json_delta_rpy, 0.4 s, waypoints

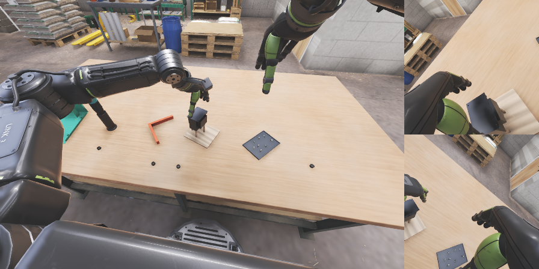R 452 -87 1113, -1 0 -100, 100 0 -1, 96, tips 15 -12 123, 21 106 124, 4 106 125, -13 107 122, -28 104 102. L 536 92 924, 0 -1 -100, -92 40 -1, 96, tips 15 12 123, 21 -106 124, 4 -106 125, -13 -107 122, -28 -104 102. Base. Head 9 50. Camera 98 12 1290, 63 10 -77, 15 -99 0

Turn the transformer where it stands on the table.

{"right": {"position": {"x": -0.2, "y": -0.2, "z": 0.1}}, "left": {"position": {"x": 2.4, "y": -0.4, "z": -61.1}, "rotation": {"roll": 0.4, "pitch": 0.2, "yaw": -1.1}}}
